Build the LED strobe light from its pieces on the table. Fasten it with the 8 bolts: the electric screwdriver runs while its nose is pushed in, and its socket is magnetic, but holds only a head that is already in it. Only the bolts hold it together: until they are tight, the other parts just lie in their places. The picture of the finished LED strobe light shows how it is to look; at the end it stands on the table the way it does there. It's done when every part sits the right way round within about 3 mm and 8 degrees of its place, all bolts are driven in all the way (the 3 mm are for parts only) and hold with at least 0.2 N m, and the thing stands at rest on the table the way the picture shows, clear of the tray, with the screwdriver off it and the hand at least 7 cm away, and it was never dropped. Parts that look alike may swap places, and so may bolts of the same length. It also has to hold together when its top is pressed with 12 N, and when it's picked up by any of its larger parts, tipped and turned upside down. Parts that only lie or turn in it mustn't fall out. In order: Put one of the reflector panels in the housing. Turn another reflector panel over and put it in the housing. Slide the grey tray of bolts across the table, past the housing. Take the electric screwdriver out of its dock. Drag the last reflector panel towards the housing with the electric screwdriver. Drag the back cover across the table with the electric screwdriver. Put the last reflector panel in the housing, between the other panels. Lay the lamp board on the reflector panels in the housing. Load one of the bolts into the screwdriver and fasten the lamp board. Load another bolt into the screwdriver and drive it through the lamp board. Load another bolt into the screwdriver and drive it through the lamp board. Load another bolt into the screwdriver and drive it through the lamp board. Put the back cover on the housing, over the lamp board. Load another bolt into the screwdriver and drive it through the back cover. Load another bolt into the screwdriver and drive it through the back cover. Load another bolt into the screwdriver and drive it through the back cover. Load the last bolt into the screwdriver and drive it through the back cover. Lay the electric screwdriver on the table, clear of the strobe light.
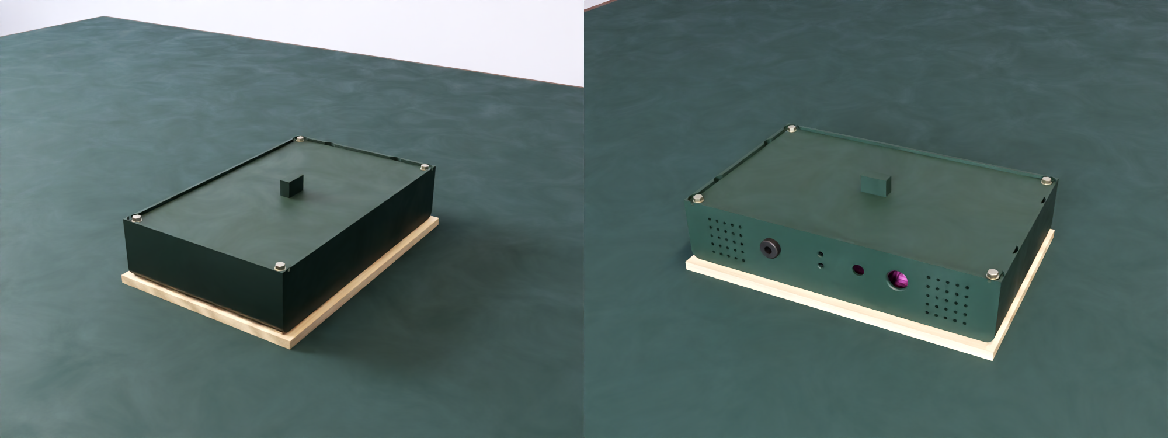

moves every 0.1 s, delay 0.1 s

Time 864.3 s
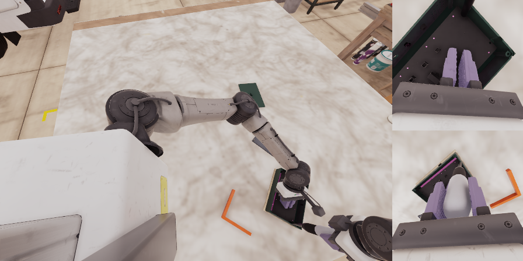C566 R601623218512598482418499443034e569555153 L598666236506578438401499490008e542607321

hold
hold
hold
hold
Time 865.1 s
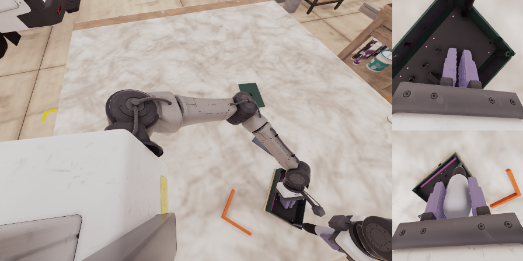C566 R601623218512598482418499443034e569555153 L598666236506578438401499490008e542607321

hold
hold
hold
hold
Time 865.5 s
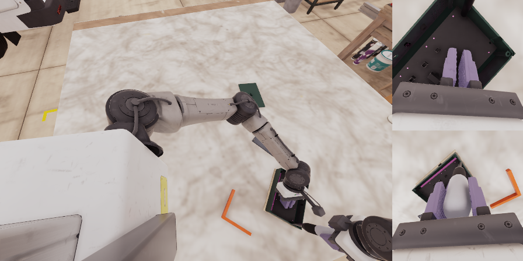C566 R601623218512598482418499443034e569555153 L598666236506578438401499490008e542608321

hold
hold
hold
hold
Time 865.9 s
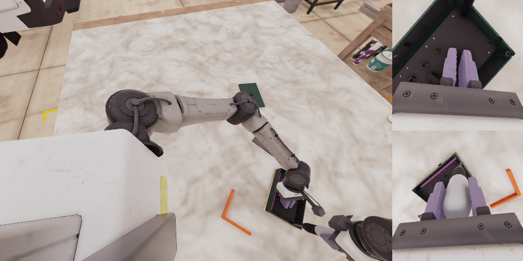C566 R601623218512598482418499443034e569555153 L598666236506578438401499490008e542607321

hold
hold
hold
hold
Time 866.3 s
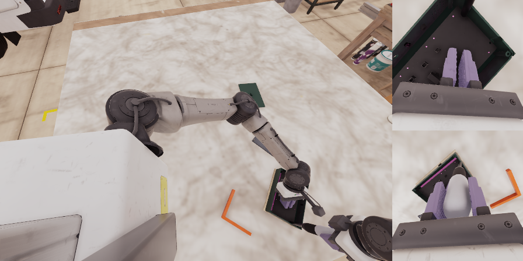C566 R601623218512598482418499443034e569555153 L598666236506578438401499490008e542608321

hold
hold
hold
hold
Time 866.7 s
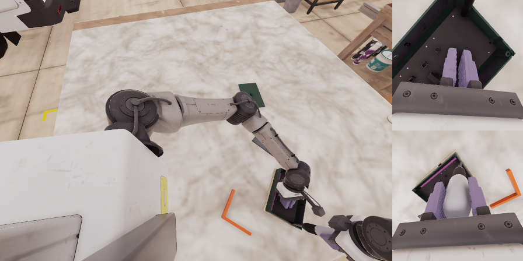C566 R601623218512598482418499443034e569555153 L598666236506578438401499490008e542608321

hold
hold
R500504499
R500502499
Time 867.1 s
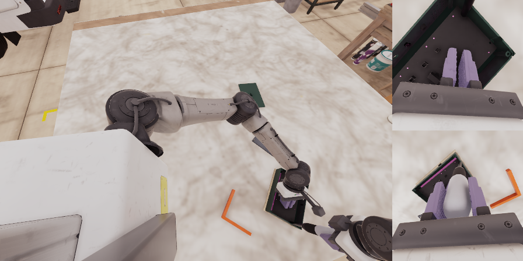C566 R601623218512598482418499443034e569555153 L598666236506578438401499490008e542608321

R499500499
R499500500
R499500500
hold
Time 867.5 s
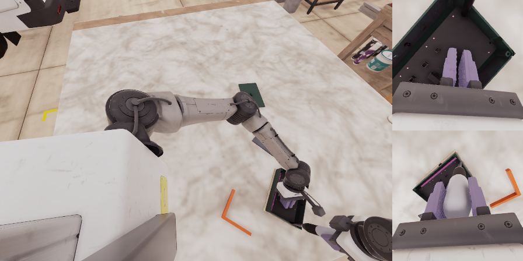C566 R601622218512598482418500443034e568554153 L598666236506578438401499490008e542607321

R500502499
R500504499
R500505500
R500506500
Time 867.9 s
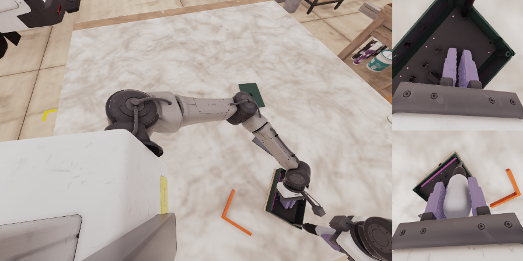C566 R601622218512598482418500443034e568555153 L598666236506578438401499490008e542607321

R500506500
R500507499
hold
hold
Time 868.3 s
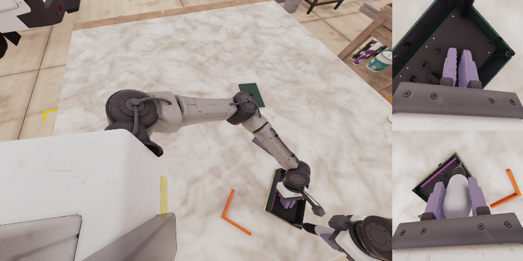C566 R601623218512598482418499443034e569555153 L598666236506578438401499490008e542608321

hold
hold
hold
hold
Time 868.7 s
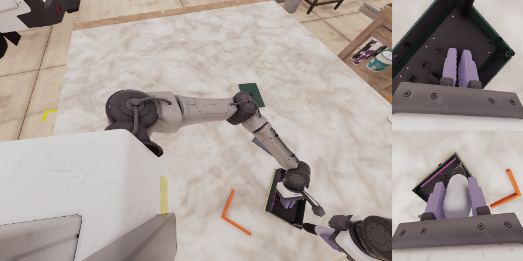C566 R601623218512598482418499443034e569555153 L598666236506578438401499490008e542608321

hold
hold
hold
hold
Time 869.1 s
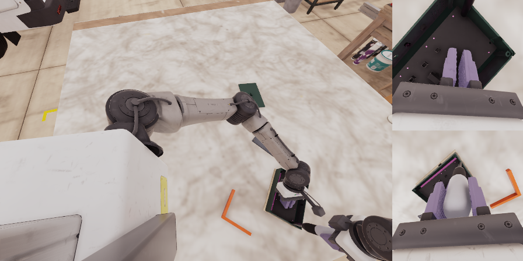C566 R601623218512598482418499443034e569555153 L598666236506578438401499490008e542608321

hold
hold
hold
hold
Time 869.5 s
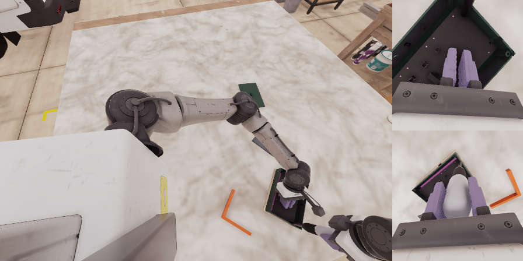C566 R601623218512598482418499443034e569555153 L598666236506578438401499490008e542608321

hold
hold
hold
hold
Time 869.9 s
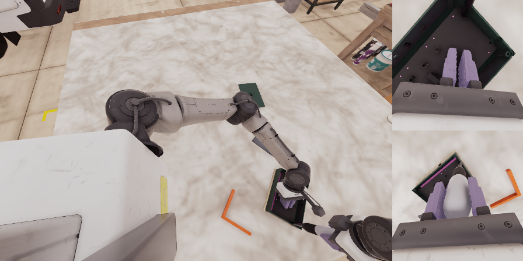C566 R601623218512598482418499443034e569555153 L598666236506578438401499490008e542608321

hold
hold
hold
hold
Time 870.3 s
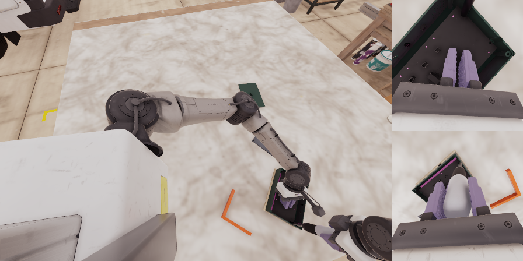C566 R601623218512598482418499443034e569555153 L598666236506578438401499490008e542608321

hold
hold
hold
hold
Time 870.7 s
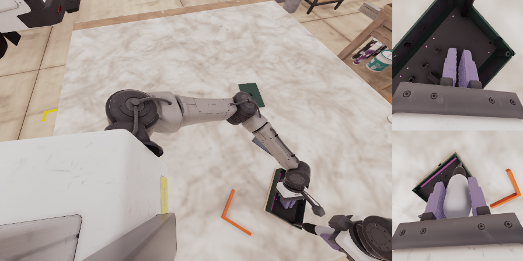C566 R601623218512598482418499443034e569555153 L598666236506578438401499490008e542608321

hold
hold
R499503499
R499501499
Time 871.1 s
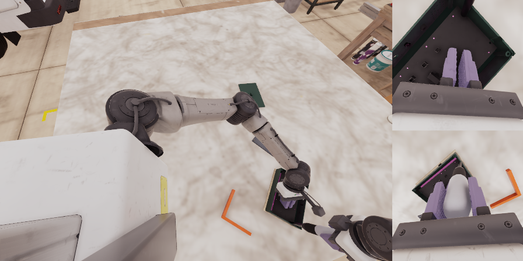C566 R601623218512598482418499443034e569555153 L598666236506578438401499490008e542608321

R499500499
R500499499
hold
hold
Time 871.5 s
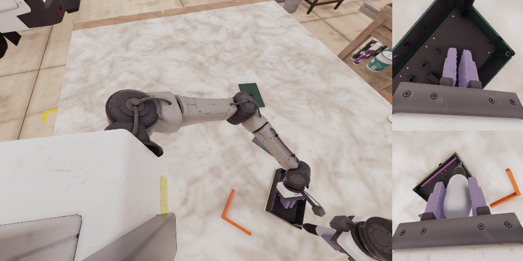C566 R601622217512598482418500443034e568555153 L598666236506578438401499490008e542607321

R500502500
R500504500
R500505500
R500505500
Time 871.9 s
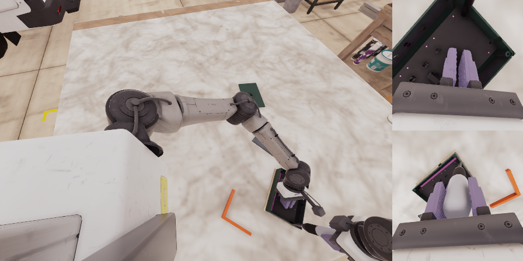C566 R601622217512598482418499443034e569555153 L598666236506578438401499490008e542608321

R500506500
R499507500
hold
L499503501
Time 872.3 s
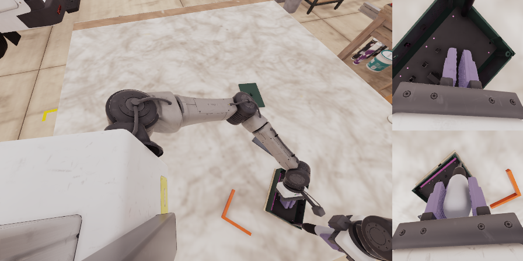C566 R601623218512598481418499443034e569555153 L598666236506578438401499490008e542608321

hold
hold
hold
hold
